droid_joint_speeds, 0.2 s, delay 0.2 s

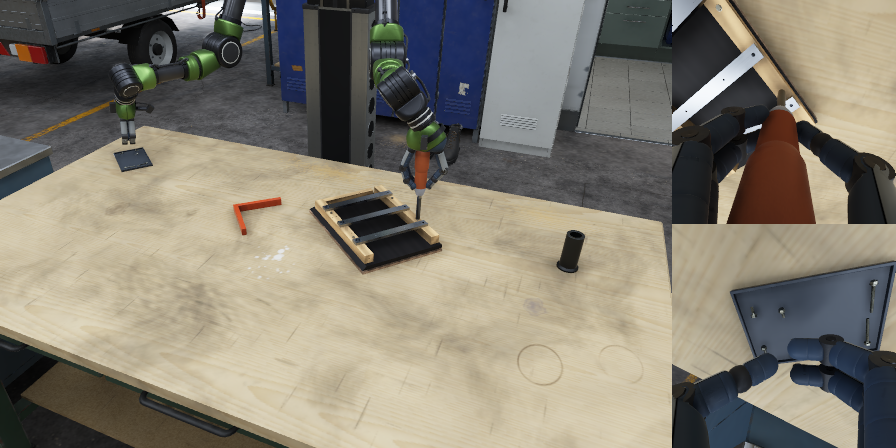R joints 22 19 74 -42 -100 -71, 510 -487 53, 7 -11 -99, 69 72 -3, 8, tips 0 -13 129, 12 11 130, -12 12 130. L joints 23 31 71 -38 -89 -108, 602 508 150, 2 0 -100, -13 99 0, 19, tips 0 16 144, 12 -21 146, -12 -19 146. Torso joints 658. Base. Camera 1759 776 764, -78 -33 -53, -39 92 0

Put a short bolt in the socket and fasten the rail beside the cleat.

[-0.04, -0.04, -0.19, 0.03, 0.14, 0.18, 0.94, 0.000, 0.000, 0.000, 0.000, 0.000, 0.000, 0.000, 0.000, 0.000, 0.00, 0.00, -0.01, 0.00, 0.00, 0.00, 0.97, 0.000, 0.000, 0.000, 0.000, 0.000, 0.000, 0.000, 0.000, 0.000, 0.000, 0.000, 0.000, 0.00]
